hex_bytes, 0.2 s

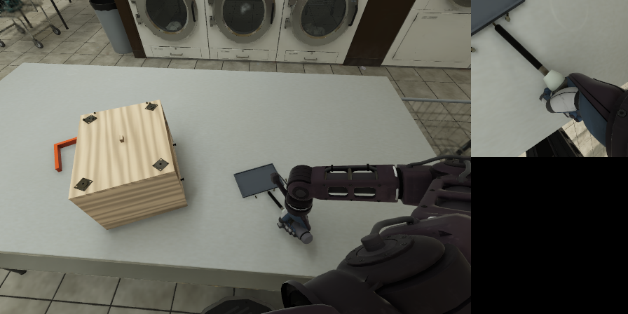R 127 625 222, -52 74 -43, 75 63 18, 0, tips 30 53 86, 17 30 59, 5 29 59, -8 25 55, -18 25 53. Base. Head -26 51. Camera 649, 0 78 62, 100 0 0

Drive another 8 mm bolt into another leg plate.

7AB801804800800800FFF800800800800800800800800800800800800800800800800800800800800
